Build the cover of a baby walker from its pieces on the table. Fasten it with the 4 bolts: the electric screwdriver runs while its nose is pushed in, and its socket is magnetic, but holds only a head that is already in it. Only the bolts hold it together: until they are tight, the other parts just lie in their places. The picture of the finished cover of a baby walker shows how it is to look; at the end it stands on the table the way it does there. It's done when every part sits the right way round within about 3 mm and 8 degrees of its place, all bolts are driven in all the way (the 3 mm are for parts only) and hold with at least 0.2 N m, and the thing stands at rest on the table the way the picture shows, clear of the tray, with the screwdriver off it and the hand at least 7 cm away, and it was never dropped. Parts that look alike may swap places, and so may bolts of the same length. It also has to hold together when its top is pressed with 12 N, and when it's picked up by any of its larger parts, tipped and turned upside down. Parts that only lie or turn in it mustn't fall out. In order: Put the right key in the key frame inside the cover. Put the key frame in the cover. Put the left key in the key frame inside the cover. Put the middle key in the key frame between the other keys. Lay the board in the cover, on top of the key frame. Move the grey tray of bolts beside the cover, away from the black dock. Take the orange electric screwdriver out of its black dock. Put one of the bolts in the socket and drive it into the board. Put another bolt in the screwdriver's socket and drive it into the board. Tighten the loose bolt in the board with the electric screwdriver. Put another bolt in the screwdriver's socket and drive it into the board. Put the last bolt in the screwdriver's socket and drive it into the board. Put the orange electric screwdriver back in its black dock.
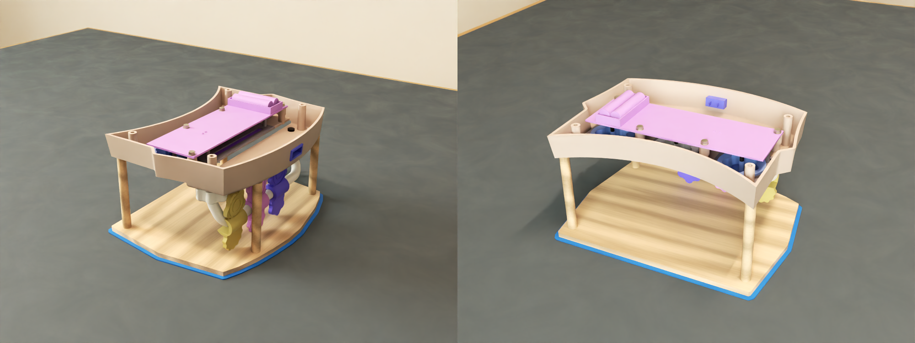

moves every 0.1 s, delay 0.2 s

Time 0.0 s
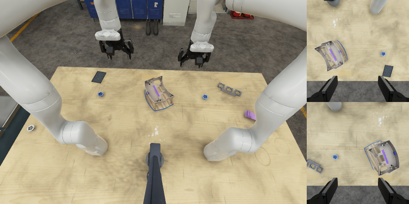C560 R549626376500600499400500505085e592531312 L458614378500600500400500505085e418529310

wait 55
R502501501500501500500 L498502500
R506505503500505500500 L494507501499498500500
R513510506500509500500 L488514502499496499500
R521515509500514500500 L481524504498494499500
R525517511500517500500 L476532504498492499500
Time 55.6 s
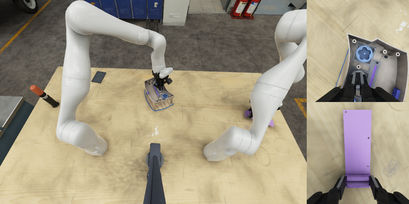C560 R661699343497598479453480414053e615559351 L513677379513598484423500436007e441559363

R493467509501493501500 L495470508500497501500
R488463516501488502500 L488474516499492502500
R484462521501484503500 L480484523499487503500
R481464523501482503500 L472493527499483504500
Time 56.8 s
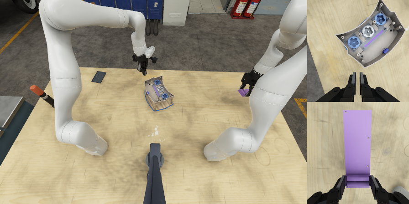C560 R636664365498599485514485402053e594540332 L483664402510599488469492405008e428552358

R457501519502481502500 L463502521500482504540
R456501518502482502500 L464502520500482504539
R455501517502482503500 L464499519500482503500
R456500515503481503500 L462499517500482503500
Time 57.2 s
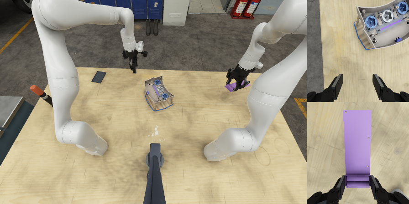C560 R618664373499599487541489410053e588538329 L467664412508599490496490401072e423553359

R457499512502481502500 L461499514500483503500
R457499508502482502500 L460499513501483503500
R456499506502482502500 L458500512501482502500
R456500503502481502500 L459501510500482502500
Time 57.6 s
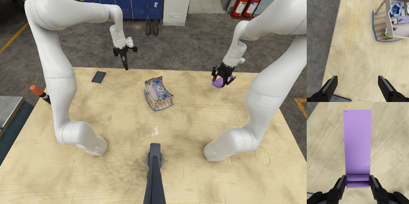C560 R599664379499599490565493424053e582537328 L451664419506599492523490403085e419553359

R456500501502481501500 L458503509500482503500
R455501499502482501500 L461502508501482502500
R453499498502482501500 L461502508501482502500
R454499495502481501500 L461503508501482502500
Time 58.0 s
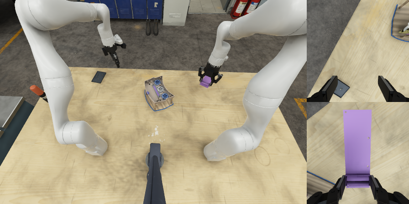C560 R579664380500600492584496445053e577536325 L433664423505600494549492413085e413552359

R455500494502481502500 L463508507500482502500
R455501492502481502500 L462513505500482502500
R454500491502481501500 L463515503501482502500
R452499491502481501500 L466519502501482502500
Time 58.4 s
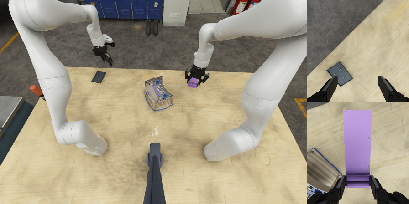C560 R559664378500600495596499471053e572535322 L416667426504600495571494430085e409553359

R451499493502482501500 L469525501501482502500
R452500494502482500500 L471529501501482502500
R453500493502481500500 L472530500502482502500
R455501490501481500500 L475530498501484502500
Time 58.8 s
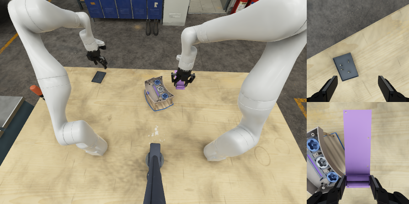C560 R539664375500600498600500499053e567536321 L402676427502600497587497452085e404556361

R457501486501481501500 L479525499501486501500
R463504484502483501500 L486517499501490501500
R472509484502487500500 L490511499501494501500
R483513488501492500500 L496506500501497500500
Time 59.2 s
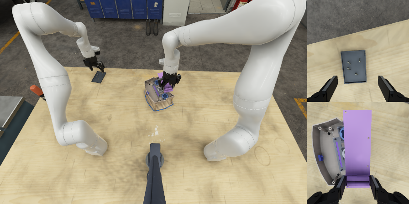C560 R519664370500600500596500527053e560537322 L392688427501600499596499473085e401561365

R492514494
R498511498 L499500500
R501507498
hold
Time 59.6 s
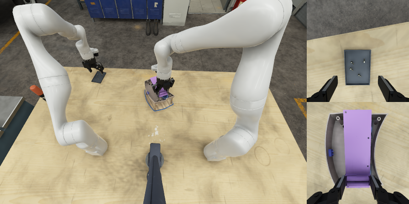C560 R513670366500600501593499537053e555539322 L390690427501600499597499477085e400562366

hold
hold
hold
hold
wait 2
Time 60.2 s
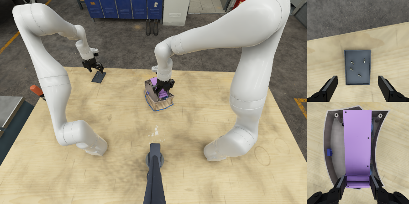C560 R513671365500600501593500536053e555539322 L390690427501600500597499477085e400562366

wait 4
R500503500 L500505500
R502508499 L500514500501499501500
R502510499 L500520499
R501506500 L500520499
R501503500 L500516500
R500502500500499500500 L501513499
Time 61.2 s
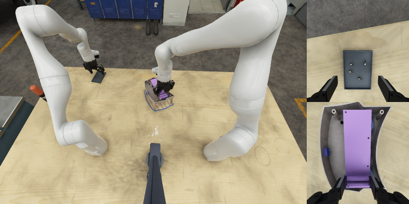C560 R514673365500600501593500536053e554540324 L390696427500600500597500478085e400565368

R500502500 L500509501
L500508501
R500502500 L500507499
R500502500
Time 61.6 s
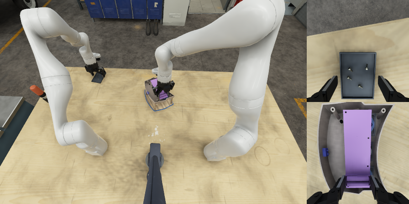C560 R514674365500600501593500537053e554540324 L390701427500600501597501478085e400567370

L500500500500500500480
hold
R500501500
hold
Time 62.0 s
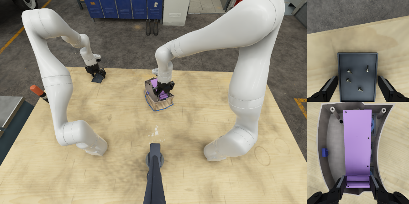C560 R514675365500600502593500537053e554540324 L390703426500600500598500478085e400568371

L500500500
L500500500500500500500
hold
hold
hold
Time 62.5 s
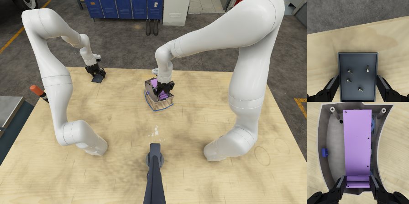C560 R514675365500600502593500537053e554540324 L390702426499600500597501478078e400568371

hold
hold
hold
hold
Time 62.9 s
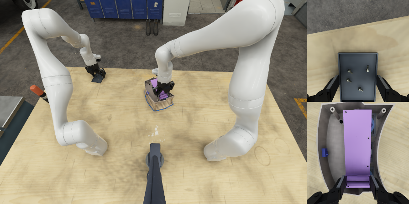C560 R514675365500600502593500537053e554540324 L390702426500600500597501478078e400568371

hold
hold
hold
hold
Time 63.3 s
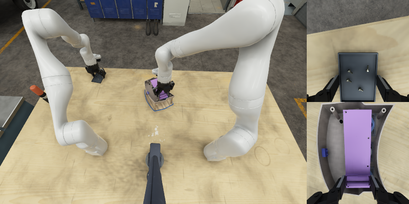C560 R514675365500600502593500537053e554540324 L390702426500600500597501478078e400568371

hold
hold
hold
hold
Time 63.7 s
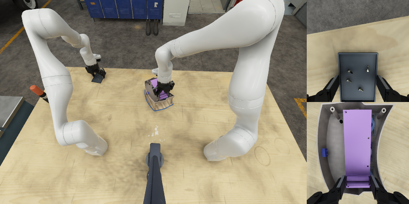C560 R514675365500600502593500537053e554540324 L390702426500600500597501478078e400567371

L500500500
hold
hold
hold
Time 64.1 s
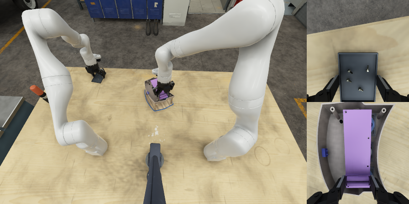C560 R514675365500600502593500537053e554540324 L390702426499600500597501478078e400568371

hold
hold
hold
hold
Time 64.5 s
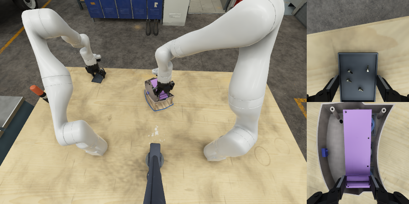C560 R514675365500600502593500537053e554540324 L390702427499600500597501478078e400568371

hold
hold
hold
hold
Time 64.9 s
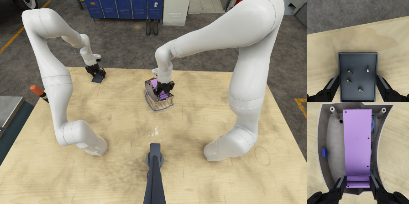C560 R514675365500600502593500537053e554540324 L390702427500600500597500478078e400568371

hold
hold
hold
hold
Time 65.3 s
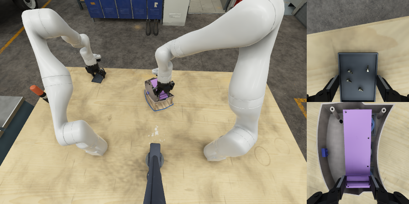C560 R514675365500600502593500537053e554540324 L390702427499600500597501478078e400568371

hold
hold
hold
hold
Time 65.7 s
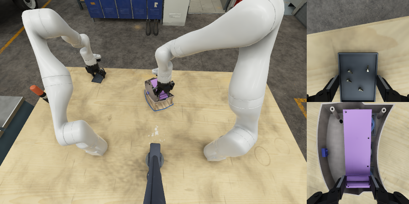C560 R514675365500600502593500537053e554540324 L390702427500600500597500478078e400568371

hold
hold
hold
R500501500500500500515
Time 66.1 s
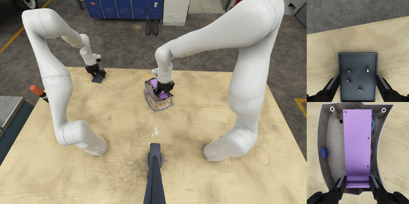C560 R514675365500600502593500537053e554540324 L390702427499600500597501478078e400568371

R500501500500500500511 L500493500
L500483500
L503469503501501500500
R500499500 L510455507501502500500
R500492500 L519453508500504500500
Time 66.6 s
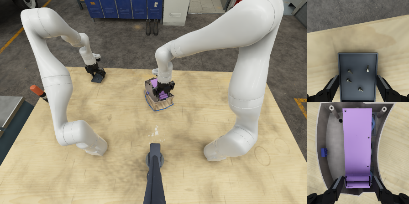C560 R514675365500600501593500537064e554540324 L390699426500600500597500478078e400567370

R501483500500501500500 L526453510500507500500
R511478501500504500500 L529453511501508500500
R525479501500508500500 L529453511501508500500
R537484502500513500500 L532456510500507500500
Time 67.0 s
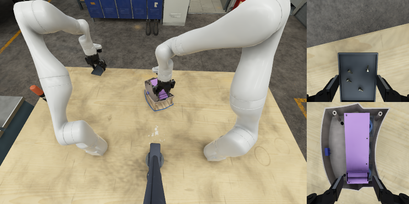C560 R516669365500600502594500535064e557538321 L400678430500600501595500469078e406557363

R543488502499516500500 L536460511500507500500
R550492503499517500500 L541464511500508500500
R551492504500517500500 L543469509500509500500
R552491505500517500500 L545476506500509500500
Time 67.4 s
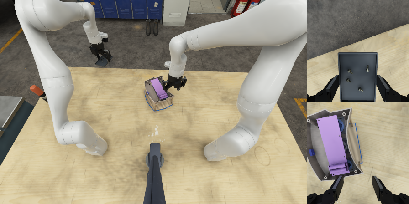C560 R531664366500600501599500517064e564535316 L413663434500600501592500460078e411554360

R552489505500517500500 L548481505501508500500
R552490505500517500500 L552486504501508500500
R551492505500517500500 L554491503500508500500
R550491504499517500500 L554495502500508500500
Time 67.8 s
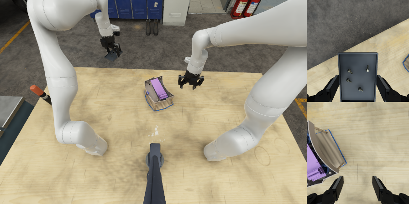C560 R553660368500600502600500491064e573531310 L433654436500600501586501449078e420554360

R550489503499517499500 L552496501500508500500
R551489504500518499500 L552494500500508500500
R551491504500518500500 L553495498500507500500
R552490504500517500500 L553497494501507500500
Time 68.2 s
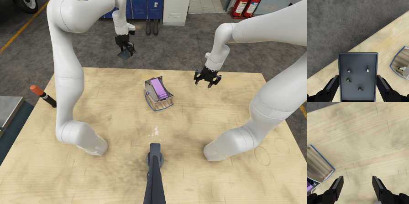C560 R575656370500600501594500466064e579530306 L456653437500600501579501439078e431557363

R553489503500517499500 L551498492501508500500
R553490503500517499500 L550498490500508500500
R552492503499517500500 L551496489500507499500
R550493503499517500500 L552497486500508499500
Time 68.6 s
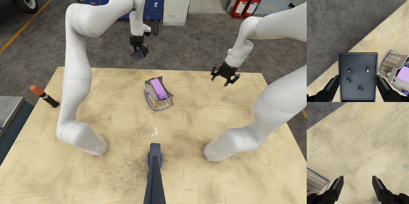C560 R598651371500600501582500442064e583529305 L479653434499600501571501430078e443561364

R547493502500516500500 L552496484501508500500
R541494502500514499500 L551497482500508500500
R534495502500511499500 L549497480500508500500
R524497502500508500500 L547498479500507500500
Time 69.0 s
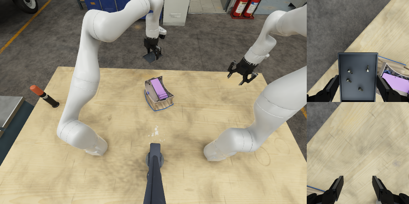C560 R619648372500600501565501424064e587531310 L501652427500600501563501422078e455565363

R516497502500505500500 L548499476500507500500
R507499501 L548498475500508500500
R503499500500501499500 L546497475500508500500
R501500500 L544499477501507499500
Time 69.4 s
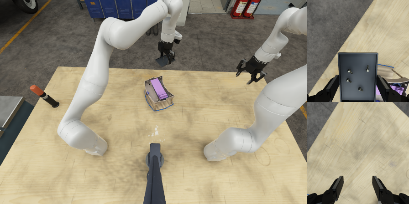C560 R629647373500600500557500418064e590532314 L522653418499600501554501416078e467571361

L544504476501508499500
L543510474500508500500
L543513472500508500500
L541518473500508500500
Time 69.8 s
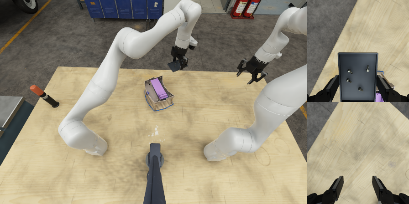C560 R629646373501600500556500417064e590532314 L541655407500600501543501410078e480577356

L539523473500508500500
L535528474500508500500
L532530474500508499500
L527532475501508499500
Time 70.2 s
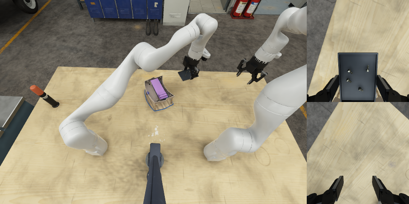C560 R629647373501600500556500417064e590532314 L558664395499600501532501405078e493589352

L523535474500507500500
L524536473500507500500
L526533474500507499500
L522528479500506499500
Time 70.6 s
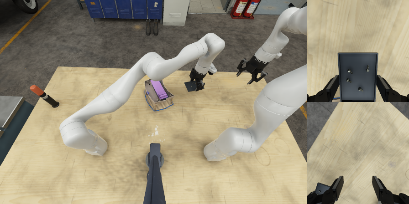C560 R629647373501600500556500417064e590532314 L570680384499600501521501402078e501596346

L515525488500504499500
L508519497501502499500
L504512501
L503502501
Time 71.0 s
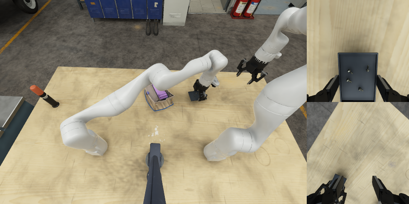C560 R629647373501600500556500417064e590532314 L577696376499600501514501401078e507607342

L505491503501500498500
L506490504
L504493503
L502496502
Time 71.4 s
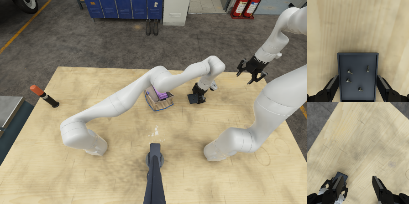C560 R629647373501600500556500417064e590532314 L577702375499600501513501401078e508611342

L501499501
hold
L501499501
hold
hold
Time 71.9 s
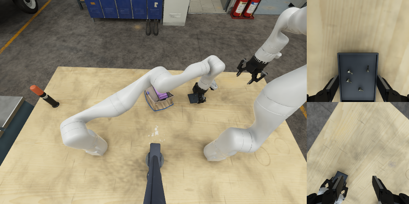C560 R629647373501600500556500417064e590532314 L578702376499600501513501401078e508612342

hold
hold
hold
hold
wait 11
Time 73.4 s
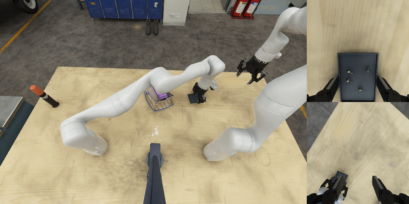C560 R629647373501600500556500417064e590532314 L578703376499600501513501401078e508613342

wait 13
L501501500501500499514
hold
hold
hold
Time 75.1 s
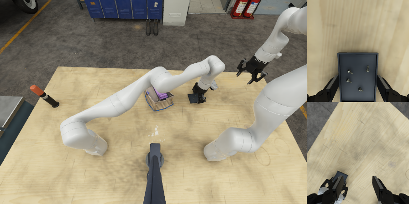C560 R629646373501600500556500417064e590532314 L578703376500600501513501401080e508612342

hold
hold
R499501500 L500498500
R494505502499499501500 L500491500
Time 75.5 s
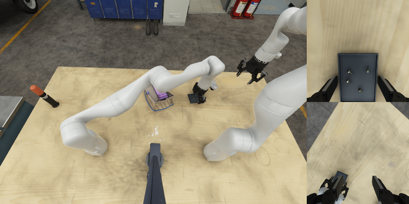C560 R629646373501600500556500417064e590532314 L578703376500600502513501401085e508611342

R488510504499498501500 L499482501
R481517507498497501500 L495472501500499500500
R477521509498496502500 L487466501500497500500
R472524509498495502500 L480465499500495500500
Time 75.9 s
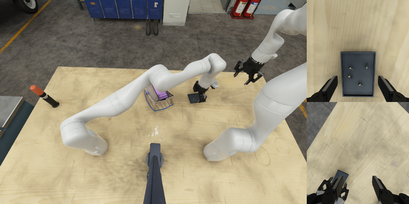C560 R626649374500600499558499419064e590532315 L578697376500600502513502401085e508609342

R472524508498496502460 L475466497499494500500
R468527509498495502460 L468469496499494501500
R466529509498494502460 L462470499500493501500
R465530506497494503500 L457478498500493500500e464452501
